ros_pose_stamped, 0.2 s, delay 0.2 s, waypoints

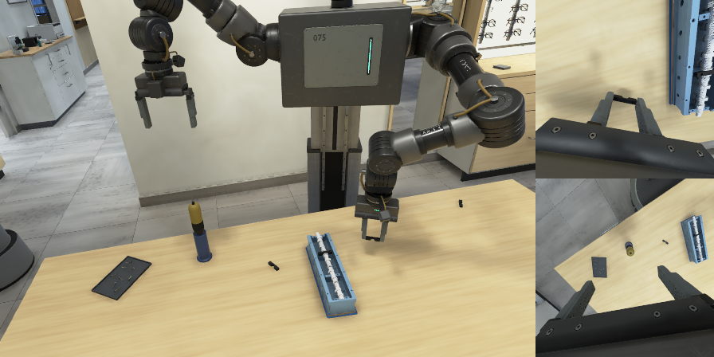R 388 -437 441, 0 0 -100, 1 100 0, 110. L 375 92 81, 0 0 -100, -18 -98 0, 39. Base. Camera 1174 -75 744, -85 -13 -51, -12 99 -7
right_pose: {position: {x: 0.3883, y: -0.4368, z: 0.4409}, orientation: {x: -0.004, y: -1.000, z: 0.000, w: 0.000}}
right_gripper: {position: 0.1100}
left_pose: {position: {x: 0.3750, y: 0.0921, z: 0.0807}, orientation: {x: 0.996, y: -0.093, z: -0.002, w: 0.002}}
left_gripper: {position: 0.0391}
base: {forward: 0.0000, left: 0.0000, turn_left: 0.000}

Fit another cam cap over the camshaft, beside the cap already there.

right_pose: {position: {x: 0.3879, y: -0.4371, z: 0.4407}, orientation: {x: -0.004, y: -1.000, z: 0.000, w: 0.000}}
left_pose: {position: {x: 0.4409, y: 0.0308, z: 0.0912}, orientation: {x: 1.000, y: 0.012, z: 0.000, w: 0.003}}
left_gripper: {position: 0.0003}
base: {forward: 0.0001, left: 0.0000, turn_left: -0.001}
